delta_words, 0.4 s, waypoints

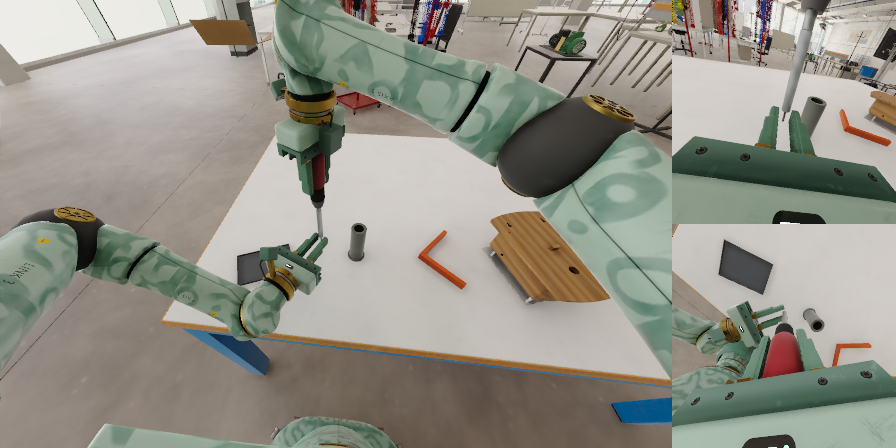R -38 256 339, -2 100 2, 59 0 81, 35. L -41 422 330, 51 7 86, 86 1 -51, 16. Base. Head 6 48. Camera 1297, 0 74 67, 100 0 0

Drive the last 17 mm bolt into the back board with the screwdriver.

R up 7 tipaway 0 close 10 L down 1 tipaway 0 B500500500
